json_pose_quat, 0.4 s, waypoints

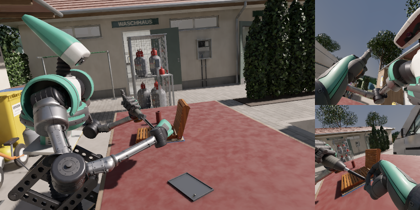R 456 -61 130, -30 81 -50, 77 52 37, 0, tips 17 42 106, 19 51 107, 7 45 62, -10 43 56, -22 42 51. L 302 -26 260, -62 -78 6, -50 33 -80, 0, tips 67 -94 79, 22 -45 79, 5 -41 77, -11 -37 75, -29 -44 76. Base. Camera 358 -1040 481, 12 97 -22, 99 -14 -9
{"right": {"position": [0.456, -0.061, 0.130], "rotation": [0.335, -0.328, -0.803, -0.368], "gripper": 0.000, "thumb": [0.017, 0.042, 0.106], "index": [0.019, 0.051, 0.107], "middle": [0.007, 0.045, 0.062], "ring": [-0.010, 0.043, 0.056], "little": [-0.022, 0.042, 0.051]}, "left": {"position": [0.302, -0.026, 0.260], "rotation": [0.444, -0.010, -0.685, 0.578], "gripper": 0.000, "thumb": [0.067, -0.094, 0.079], "index": [0.022, -0.045, 0.079], "middle": [0.005, -0.041, 0.077], "ring": [-0.011, -0.037, 0.075], "little": [-0.029, -0.044, 0.076]}, "base": [0.000, 0.000, 0.000]}

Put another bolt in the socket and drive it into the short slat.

{"right": {"position": [0.455, -0.062, 0.130], "rotation": [0.326, -0.331, -0.799, -0.383], "gripper": 0.001, "thumb": [0.020, 0.055, 0.098], "index": [0.022, 0.039, 0.099], "middle": [0.007, 0.045, 0.064], "ring": [-0.010, 0.042, 0.057], "little": [-0.021, 0.041, 0.051]}, "left": {"position": [0.301, -0.026, 0.262], "rotation": [0.444, -0.009, -0.685, 0.577], "thumb": [0.065, -0.095, 0.079], "index": [0.022, -0.046, 0.075], "middle": [0.005, -0.042, 0.073], "ring": [-0.011, -0.038, 0.071], "little": [-0.029, -0.043, 0.075]}}
